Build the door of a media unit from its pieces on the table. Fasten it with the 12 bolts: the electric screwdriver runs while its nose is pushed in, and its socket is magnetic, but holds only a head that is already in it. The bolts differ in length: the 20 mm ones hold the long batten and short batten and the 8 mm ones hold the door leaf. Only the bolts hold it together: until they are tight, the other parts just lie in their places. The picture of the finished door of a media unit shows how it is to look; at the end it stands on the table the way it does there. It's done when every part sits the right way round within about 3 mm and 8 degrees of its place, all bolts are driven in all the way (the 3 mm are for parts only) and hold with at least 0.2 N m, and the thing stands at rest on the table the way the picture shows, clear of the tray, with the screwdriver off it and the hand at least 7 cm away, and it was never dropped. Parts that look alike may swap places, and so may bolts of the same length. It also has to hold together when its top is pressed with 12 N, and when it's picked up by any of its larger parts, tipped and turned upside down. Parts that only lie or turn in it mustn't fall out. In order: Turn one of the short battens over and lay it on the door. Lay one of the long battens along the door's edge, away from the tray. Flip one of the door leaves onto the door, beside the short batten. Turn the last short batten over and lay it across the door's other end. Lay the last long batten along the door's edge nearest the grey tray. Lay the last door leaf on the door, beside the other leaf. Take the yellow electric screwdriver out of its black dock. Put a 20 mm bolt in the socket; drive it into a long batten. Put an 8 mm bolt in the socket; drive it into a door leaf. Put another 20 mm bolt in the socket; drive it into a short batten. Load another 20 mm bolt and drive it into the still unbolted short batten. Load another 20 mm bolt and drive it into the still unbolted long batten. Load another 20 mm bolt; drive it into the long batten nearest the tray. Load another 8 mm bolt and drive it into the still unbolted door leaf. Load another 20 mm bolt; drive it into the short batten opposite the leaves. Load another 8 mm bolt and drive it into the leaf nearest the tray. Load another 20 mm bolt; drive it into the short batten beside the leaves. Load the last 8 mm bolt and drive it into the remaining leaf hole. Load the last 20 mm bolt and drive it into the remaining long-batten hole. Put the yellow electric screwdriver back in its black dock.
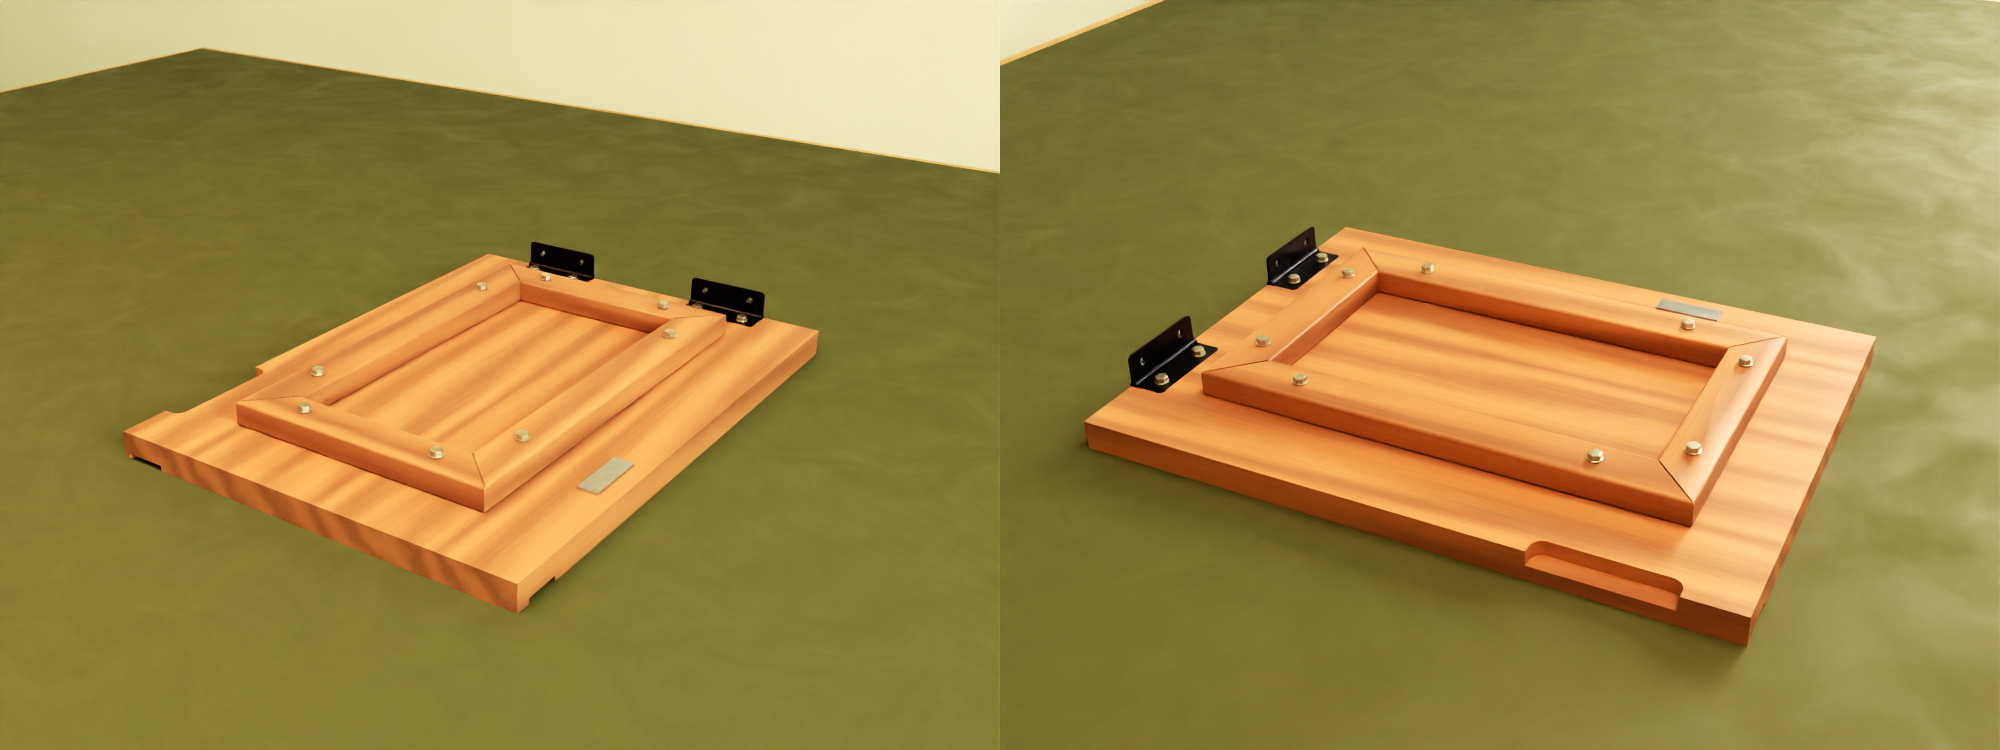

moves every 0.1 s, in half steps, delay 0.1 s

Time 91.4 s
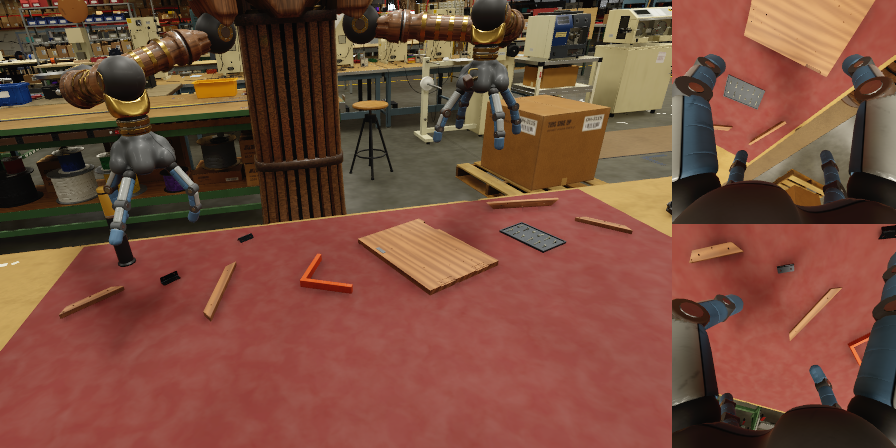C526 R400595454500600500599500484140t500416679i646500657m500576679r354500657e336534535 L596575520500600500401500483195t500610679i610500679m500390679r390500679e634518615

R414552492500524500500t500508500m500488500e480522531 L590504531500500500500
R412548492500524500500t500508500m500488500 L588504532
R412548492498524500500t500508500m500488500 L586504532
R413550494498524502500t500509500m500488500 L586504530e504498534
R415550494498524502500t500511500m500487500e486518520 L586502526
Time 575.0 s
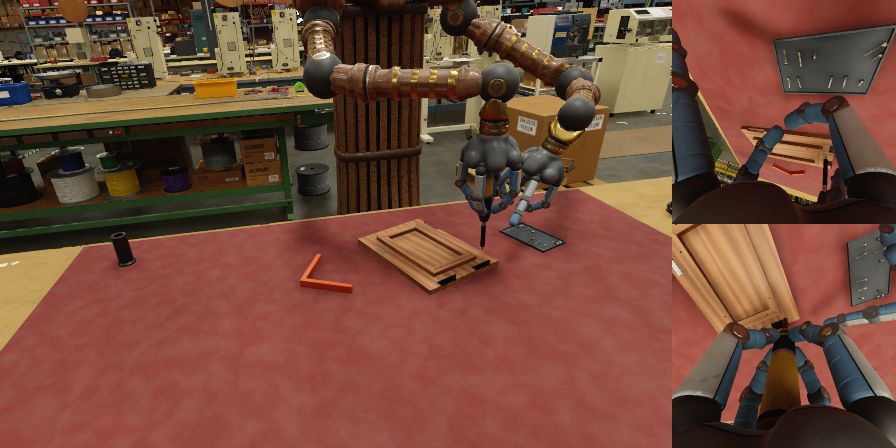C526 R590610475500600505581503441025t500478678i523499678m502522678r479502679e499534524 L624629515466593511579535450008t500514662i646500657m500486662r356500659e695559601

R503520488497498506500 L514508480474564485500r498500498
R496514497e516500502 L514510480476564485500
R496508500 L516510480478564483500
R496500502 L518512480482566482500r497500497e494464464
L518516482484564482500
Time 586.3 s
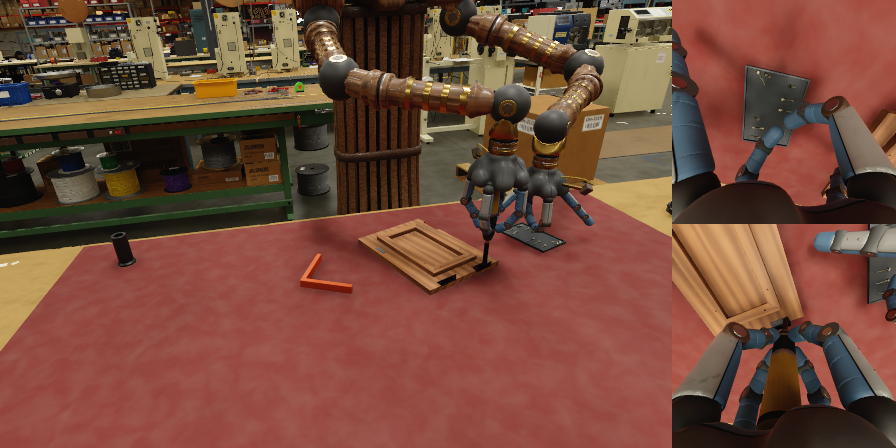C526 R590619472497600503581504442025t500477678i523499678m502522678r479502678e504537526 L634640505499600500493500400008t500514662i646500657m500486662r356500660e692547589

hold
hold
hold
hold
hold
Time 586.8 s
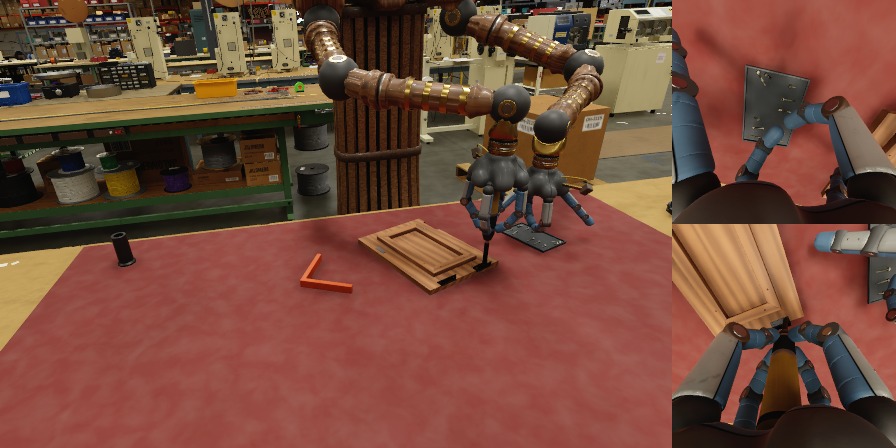C526 R590619472498600503581504442025t500477678i523498678m503522678r479502678e504537526 L634640505499600500493500400008t500514662i646500657m500486662r356500660e692547589

hold
R497518504
hold
Rm497464475
hold
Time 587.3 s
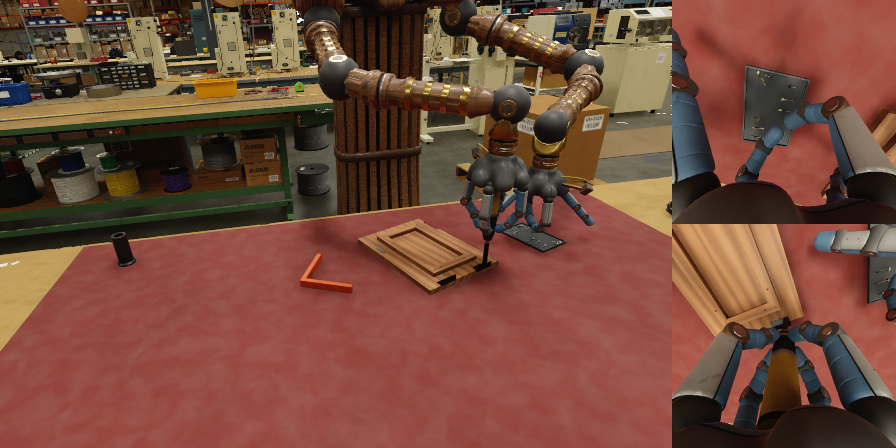C526 R590619472497600503581504442025t500477678i523498678m503522678r479502678e504537526 L634640505499600500493500400008t500514662i646500657m500486662r356500660e692547589

hold
hold
hold
hold
hold
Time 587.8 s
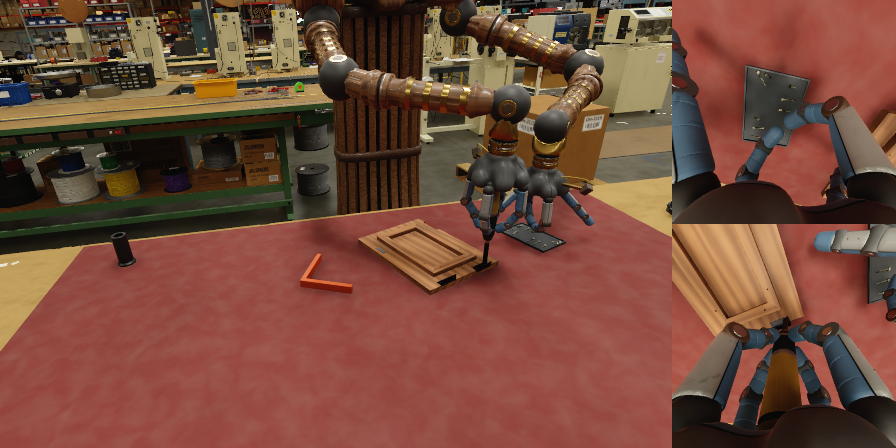C526 R590619472497600503581504442025t500477678i523498678m502522678r479502678e504537526 L634640505499600500493500400008t500514662i646500657m500486662r356500660e692547589

hold
hold
hold
hold
hold
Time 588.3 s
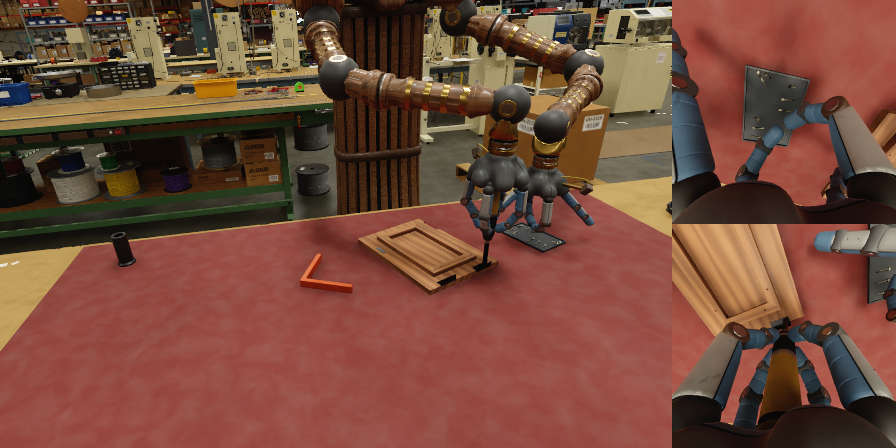C526 R590619472497600503581504442025t500477678i523498678m503522678r479502678e504537526 L634640505499600500493500400008t500514662i646500657m500486662r356500660e692547589

hold
hold
hold
hold
hold
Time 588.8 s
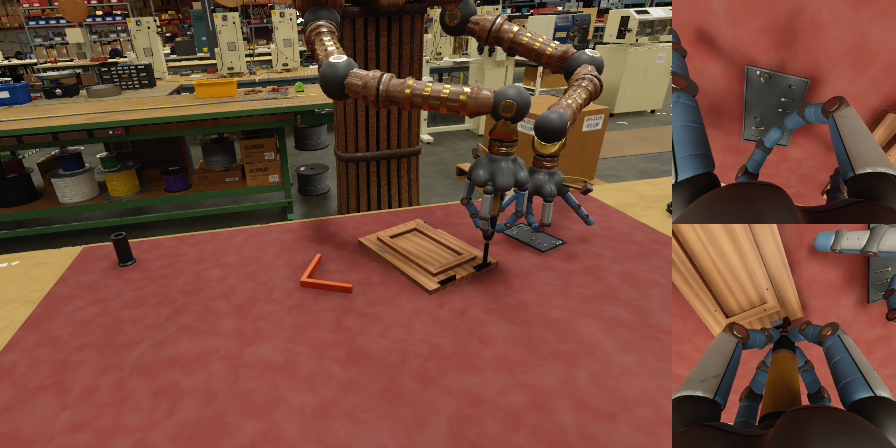C526 R590619472497600503581504442025t500477678i523498678m503522678r479502678e504537526 L634640505499600500493500400008t500514662i646500657m500486662r356500660e692547589

hold
hold
hold
hold
hold
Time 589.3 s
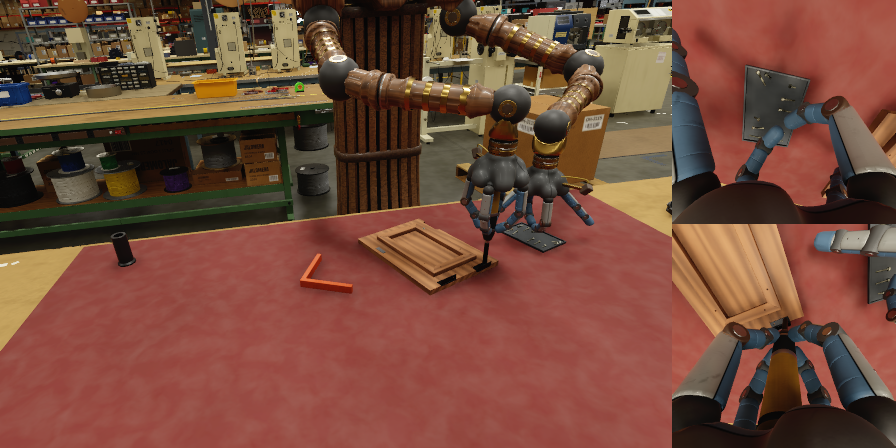C526 R590619472497600503581504442025t500477678i523498678m503522678r479502678e504537526 L634640505499600500493500400008t500514662i646500657m500486662r356500660e692547589

hold
hold
hold
hold
hold
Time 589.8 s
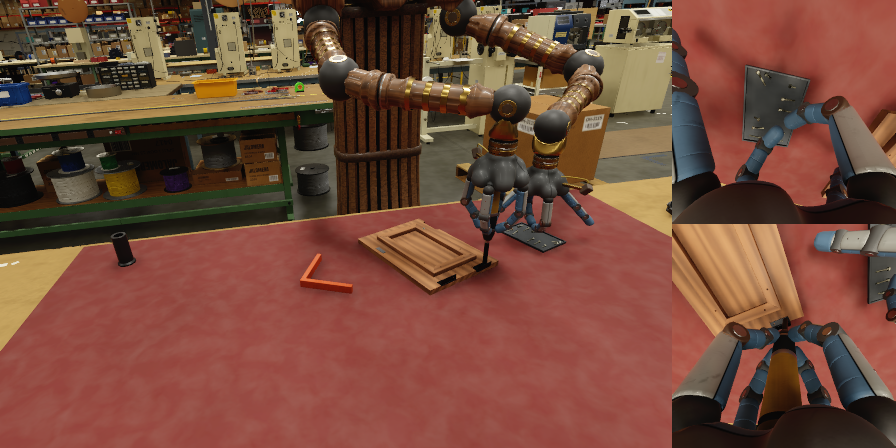C526 R590619472497600503581504442025t500477678i523498678m503522678r479502678e504537526 L634640505499600500493500400008t500514662i646500657m500486662r356500660e692547589

hold
hold
hold
hold
L498500500
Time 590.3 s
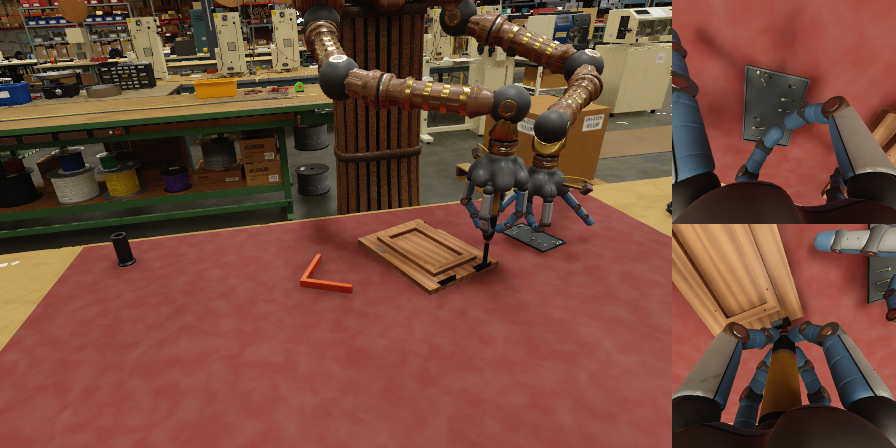C526 R590619472497600503581504442025t500477678i523498678m503522678r479502678e504537526 L634640505499600500493500400008t500514662i646500657m500486662r356500660e692547589

L498506500
L498514500
L498524500
L498530502e489510491
L498530502
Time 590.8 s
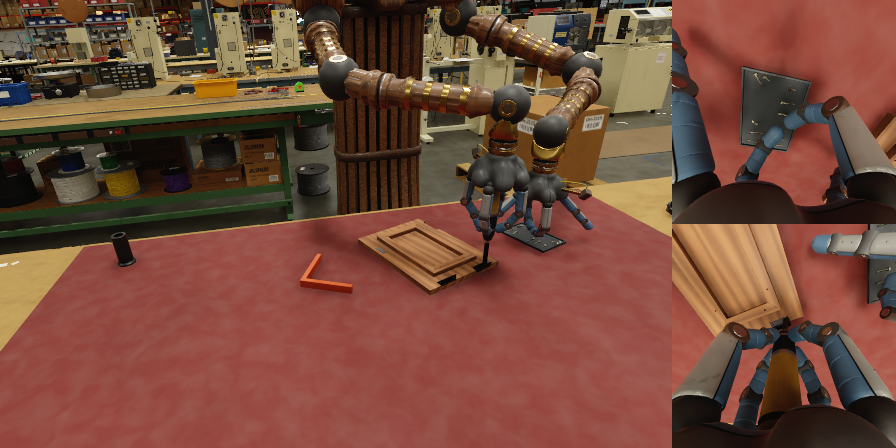C526 R590619472497600503581504442025t500477678i523498678m503522678r479502678e504537526 L634645505499600500493500400008t500514662i646500657m500486662r356500660e691549589

L498526500500498500500
L498520500
L498514502
L498508502
L498504502
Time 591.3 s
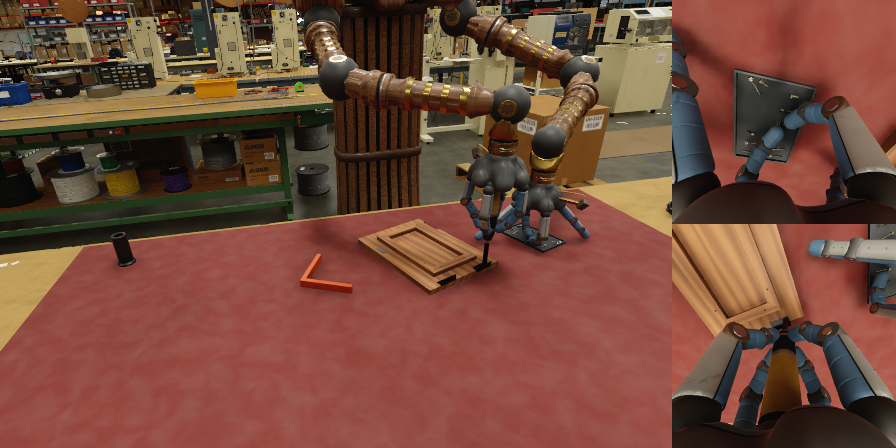C526 R590619472497600503581504442025t500477678i523498678m503522678r479502678e504537526 L634650505499600501494501400008t500514662i646500657m500486662r356500660e690551588

Lt500500501m500500501
hold
Lm499499501
Lm499499501
Lt500501502
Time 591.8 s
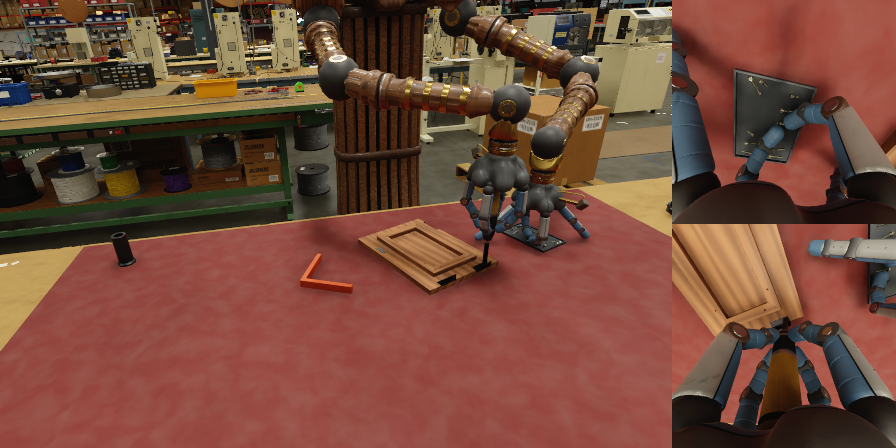C526 R590619472498600503581504442025t500477678i523498678m503522678r479502678e504537526 L634650505499600500494500400007t500513662i646500657m500487662r356500660e690552589

Lr498500498
Lt500496501m500504501
hold
Lt500495500m500505500
Lt500496500m500505500
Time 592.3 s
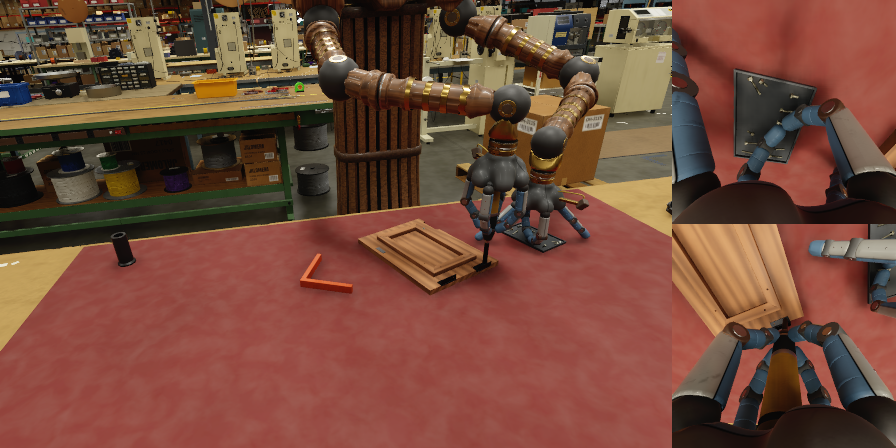C526 R590619472497600503581504442025t500477678i523498678m503522678r479502678e504537526 L634650505499600500494500400000t500509662i646500657m500491662r357500661e690552589

Lt500499500m500502499
Lt500498498i497500503m500504497r499500499
Li494500505r502500502
Lt500497498i493500506r503500503
Li494500505r503500503
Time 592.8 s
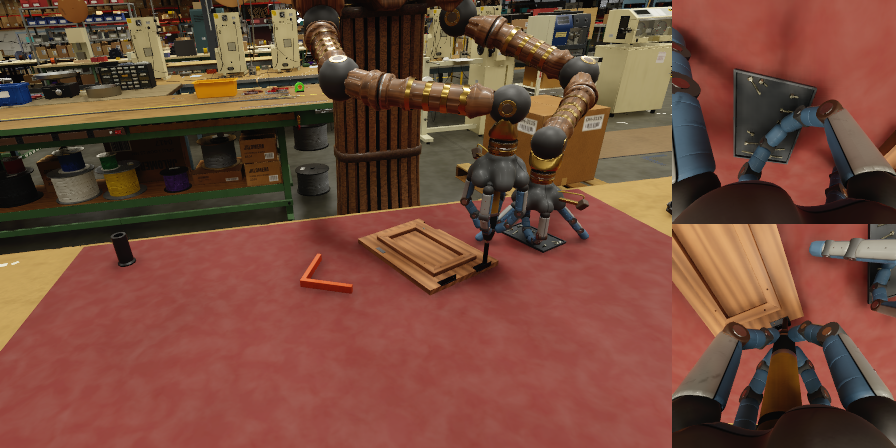C526 R590619472498600503581504442025t500477678i523498678m503522678r479502678e504537526 L634650505499600500494500400000t500508662i642500661m500492661r359500662e690552589

L498498500i493500505r504500503
L498494500i494500504r503500502
L498484500i494500504r504500503
L500472502i492500505r505500504
L500464502i492500505r506500504
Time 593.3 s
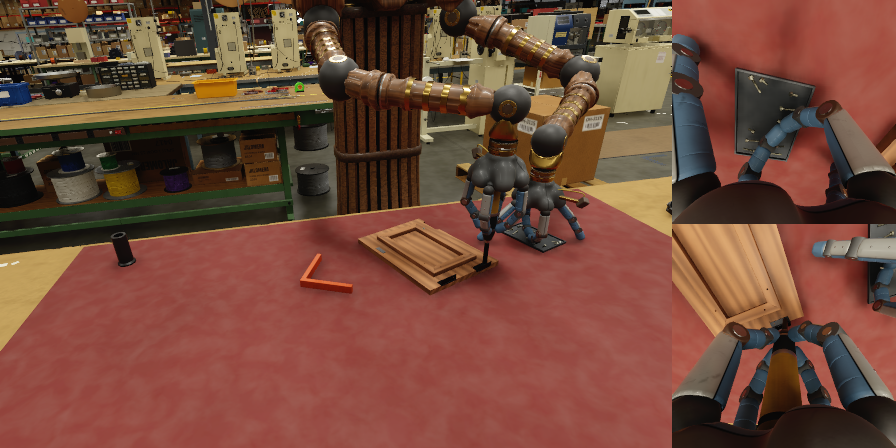C526 R590619472497600503581504442025t500477678i523498678m503522678r479502678e504537526 L634648505499600500494500400000t500507662i633500668m500492662r365500667e690551588

L498464500i492500505r503500502
L496470500i494500504
L498480500r502500501
L498490500i498500501
hold
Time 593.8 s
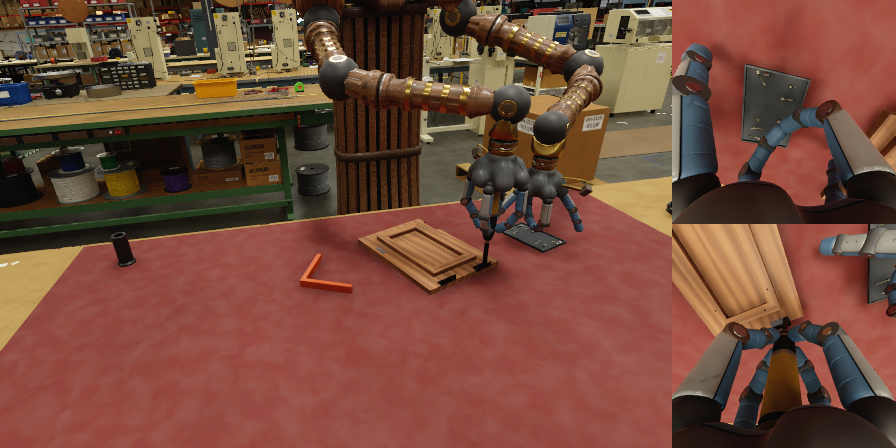C526 R590619472497600503581504442025t500477678i523498678m503522678r479502678e504537526 L634641505499600500494500400000t500507662i623500674m500492662r371500670e692547589

Li501500499r502500501
Lt500499499i500500499r502500501
Lr502500501
Lr502500501
Li501500500r502500501
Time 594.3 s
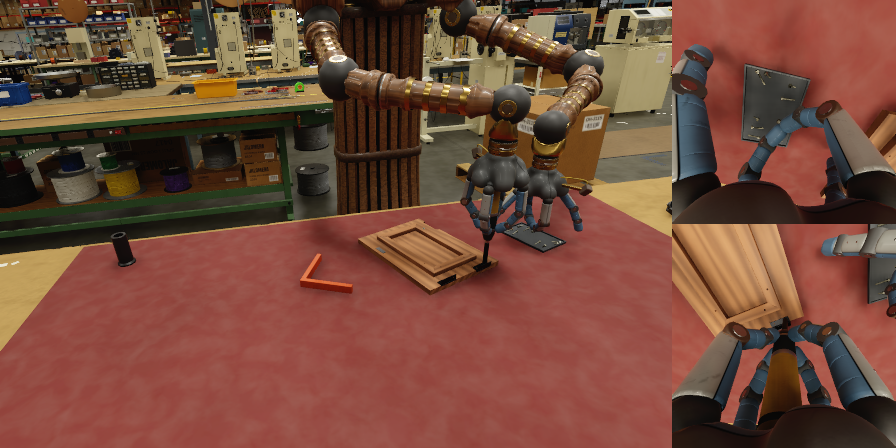C526 R590619472497600503581504442025t500477678i523498678m503522678r479502678e504537526 L634641505499600500494500400000t500507662i622500673m500493662r374500672e692547589

Lr502500501
hold
hold
hold
hold
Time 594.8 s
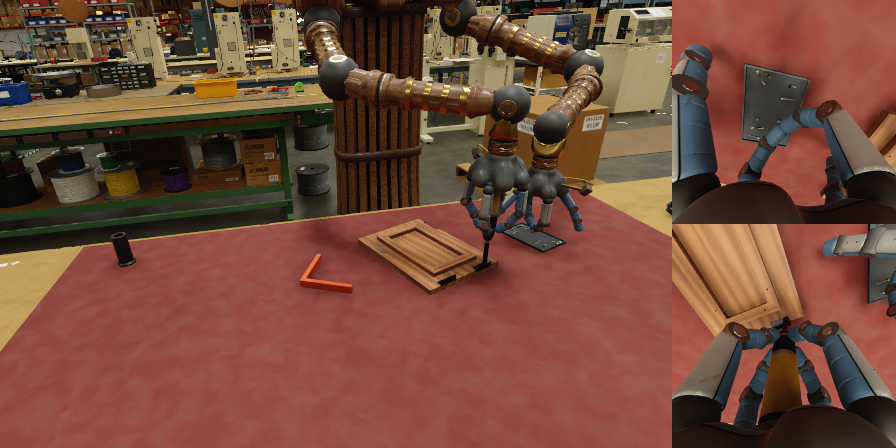C526 R590619472497600503581504442025t500477678i523498678m503522678r479502678e504537526 L634641505499600500494500400000t500507662i624500673m500493661r376500673e692547589

hold
hold
hold
hold
hold
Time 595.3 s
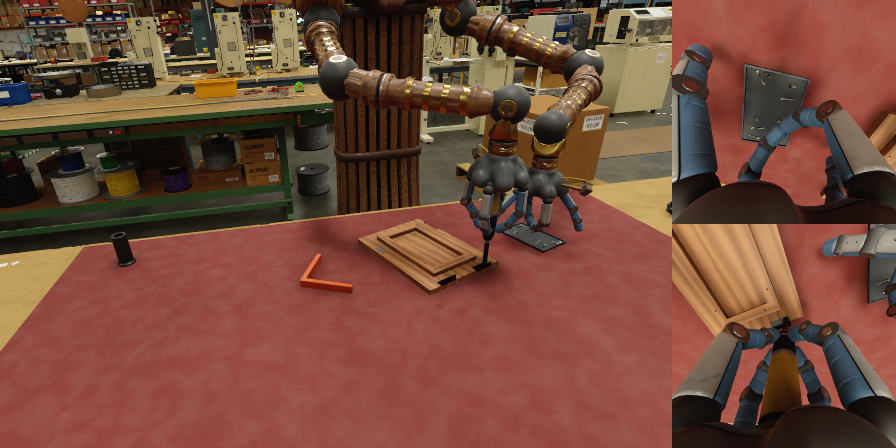C526 R590619472497600503581504442025t500477678i523498678m503522678r479502678e504537526 L634641505499600500494500400000t500507662i624500673m500493661r376500673e692547589

hold
hold
hold
hold
hold
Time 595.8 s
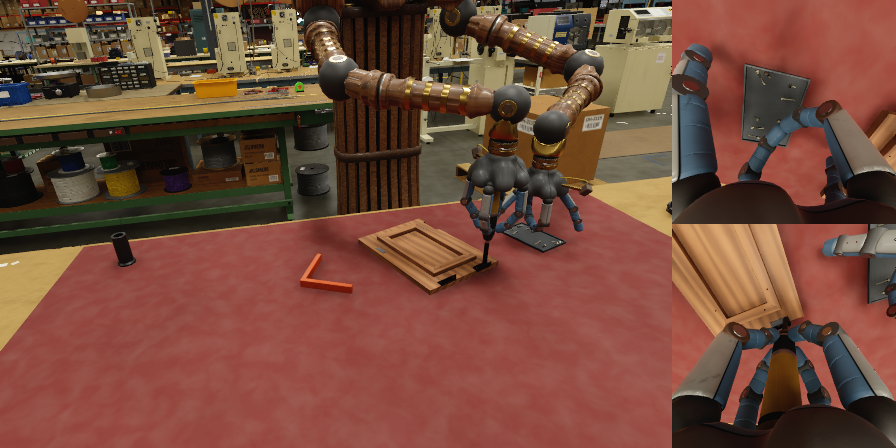C526 R590619472497600503581504442025t500477678i523498678m503522678r479502678e504537526 L634641505499600500494500400000t500507662i624500673m500493661r376500673e692547589

hold
Lm501503499
hold
hold
hold
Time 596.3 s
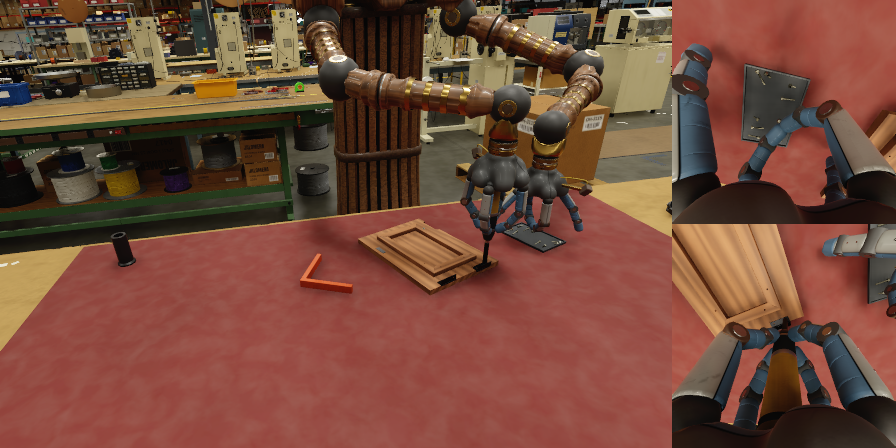C526 R590619472497600503581504442025t500477678i523498678m503522678r479502678e504537526 L634641505499600500494500400000t500507662i624500673m500493662r376500673e692547589

Lt500498498
hold
hold
hold
Lm500502498
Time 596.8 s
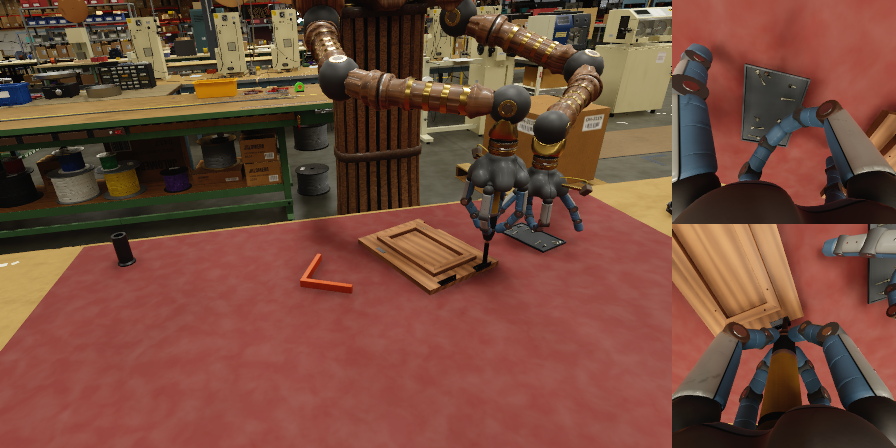C526 R590619472497600503581504442025t500477678i523498678m503522678r479502678e504537526 L634641505499600500494500400000t500507662i624500673m500493662r376500673e692547589

hold
hold
Lt500498499
hold
hold
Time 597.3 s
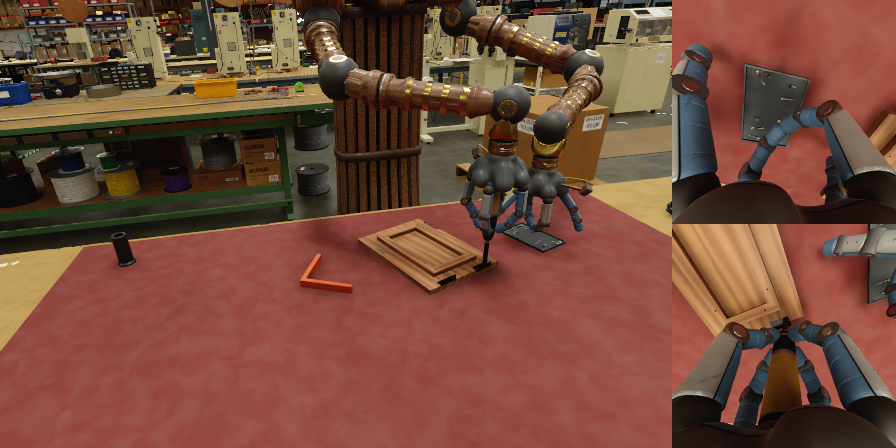C526 R590619472497600503581504442025t500477678i523498678m503522678r479502678e504537526 L634641505499600500494500400000t500507662i624500673m500493662r376500673e692547589

hold
Lm500503498
hold
hold
hold
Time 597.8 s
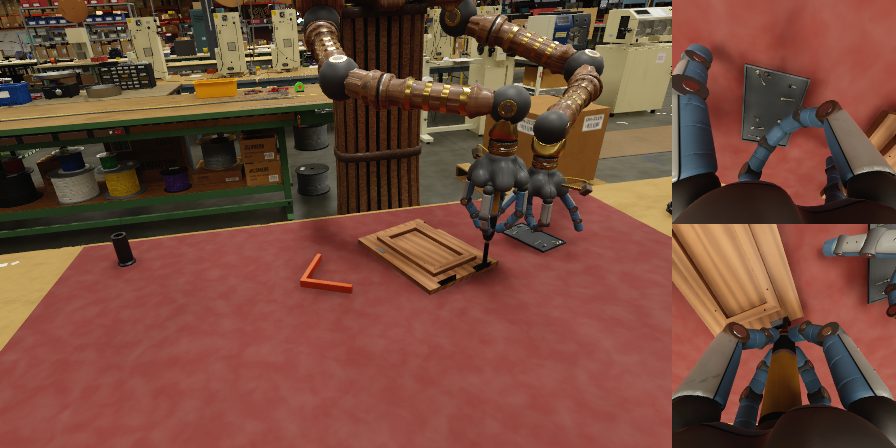C526 R590619472497600503581504442025t500477678i523498678m503522678r479502678e504537526 L634641505499600500494500400000t500507662i624500673m500493662r376500673e692547589

hold
hold
hold
hold
hold
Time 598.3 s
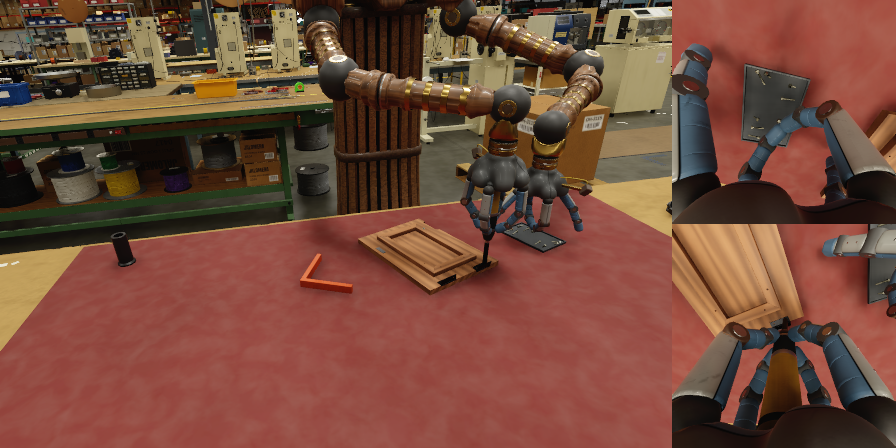C526 R590619472497600503581504442025t500477678i523498678m503522678r479502678e504537526 L634641505499600500494500400000t500507662i624500673m500493662r376500673e692547589

hold
R495516505
R497512504
R497508504
R495502505
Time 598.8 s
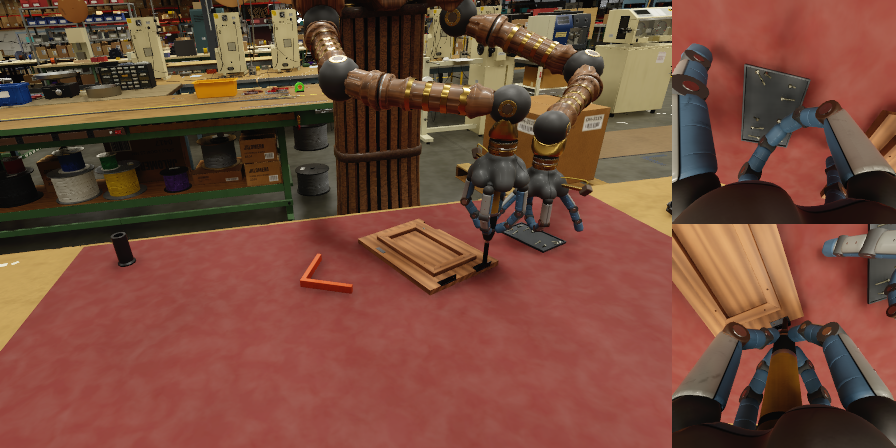C526 R590619472497600503581504442025t500477678i523498678m503522678r479502678e504537526 L634641505499600500494500400000t500507662i624500673m500493662r376500673e692547589

R495496505
R497494504
R498494504
Re512494501
hold
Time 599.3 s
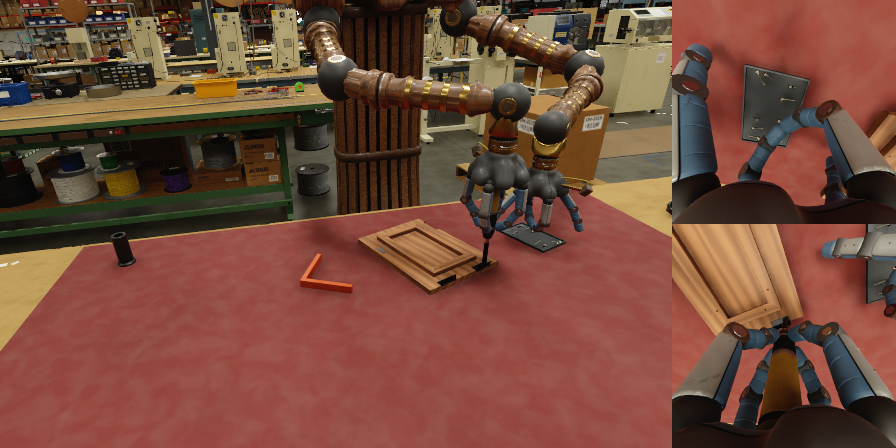C526 R590618472497600503581504442025t500477678i523498678m503522678r479502679e503536525 L634641505499600501494500400000t500507662i624500673m500493662r376500673e692547589

R496500502
R496504502
R496506502
R497508504
R497510504
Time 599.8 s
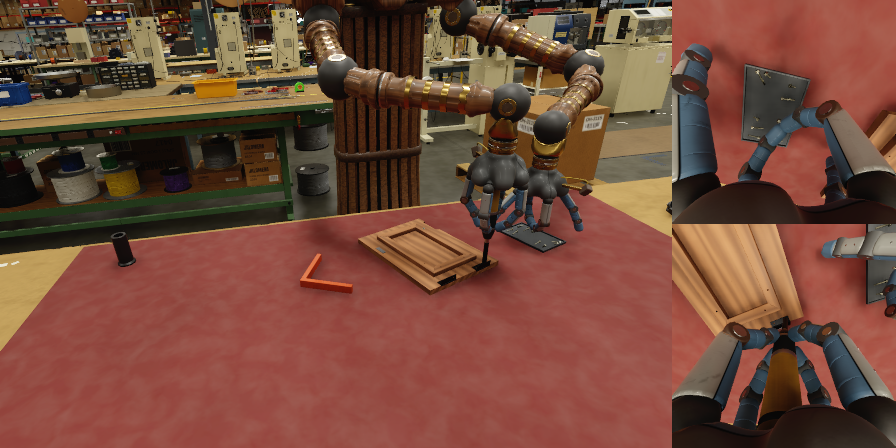C526 R590618472498600503581504442025t500477678i523498678m503522678r479502679e503536525 L634641505499600500494500400000t500507662i624500673m500493662r376500673e692547589

R496510502
R496512502
R497512504
R497514504
R497516504
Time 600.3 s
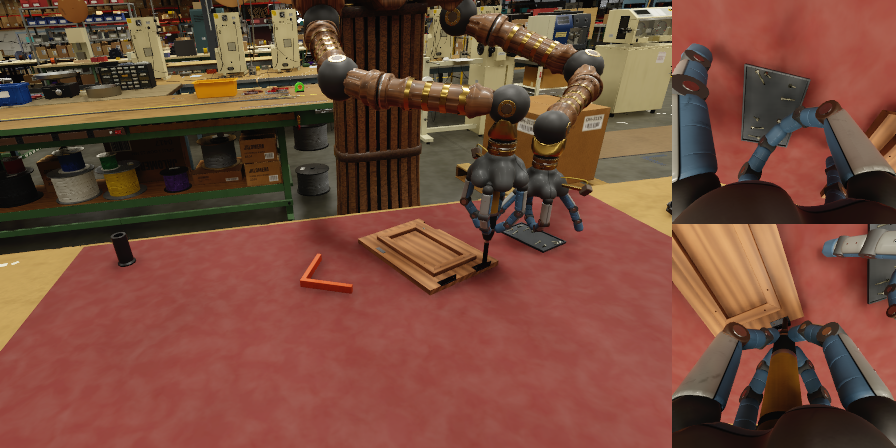C526 R590619472498600503581504442025t500478678i523498678m503522678r479502679e503536526 L634641505499600500494500400000t500507662i624500673m500493662r376500673e692547589

hold
R497518504
hold
hold
hold
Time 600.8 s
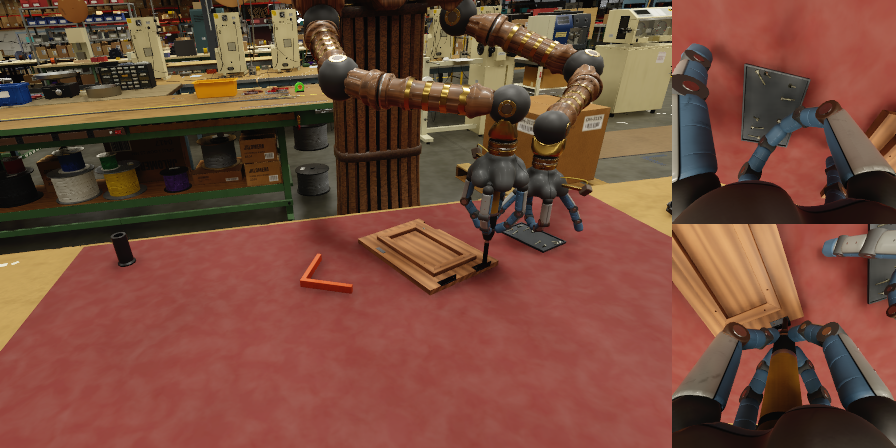C526 R590619472498600503581504442025t500478678i523498678m503522678r479502679e504536526 L634641505499600500494500400000t500507662i624500673m500493662r376500673e692547589

hold
hold
hold
hold
hold
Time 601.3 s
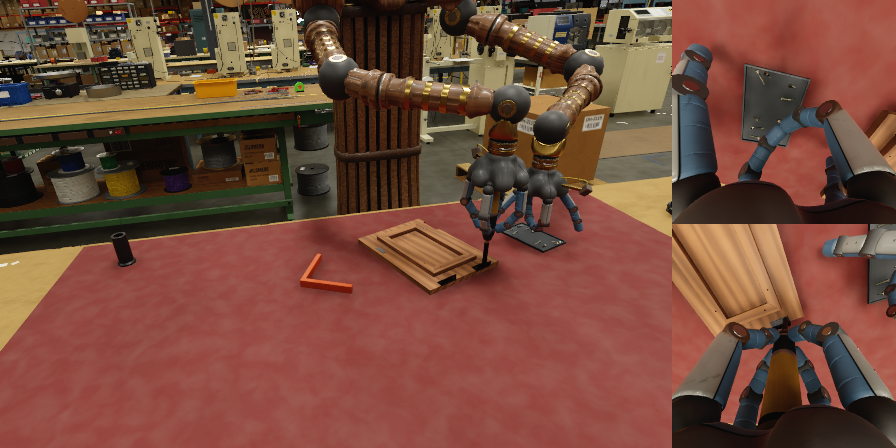C526 R590619472497600503581504442025t500477678i523498678m503522678r479502679e504536526 L634641505499600500494500400000t500507662i624500673m500493662r376500673e692547589

Lm499503498
hold
hold
hold
Lm500503498
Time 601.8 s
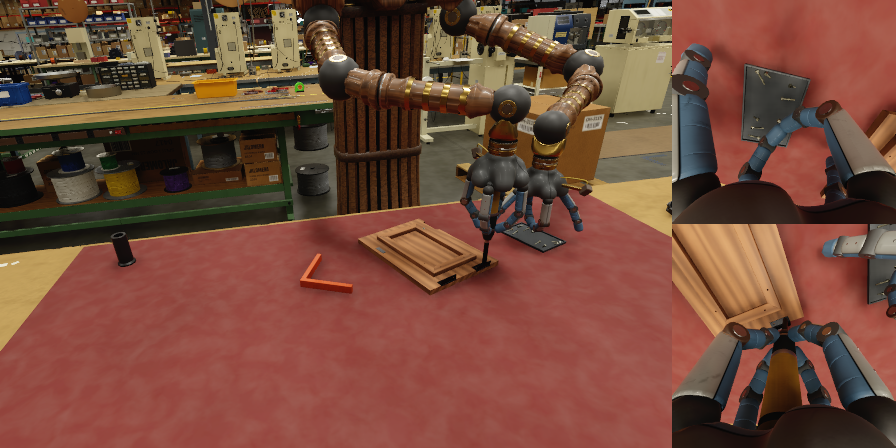C526 R590619472497600503581504442025t500477678i523498678m503522678r479502679e504536526 L634641505499600500494500400000t500507662i624500673m500493662r376500673e692547589

hold
hold
hold
hold
hold
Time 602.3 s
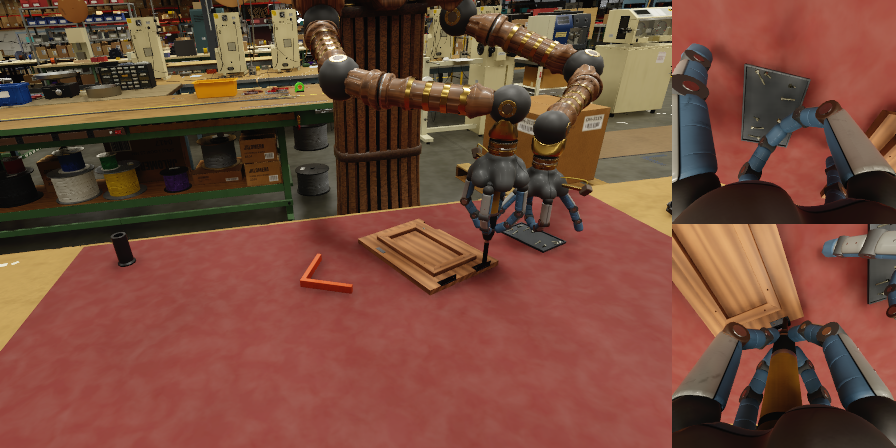C526 R590619472497600503581504442025t500477678i523498678m503522678r479502679e504536526 L634641505499600500494500400000t500507662i624500673m500493662r376500673e692547589

hold
hold
hold
hold
hold
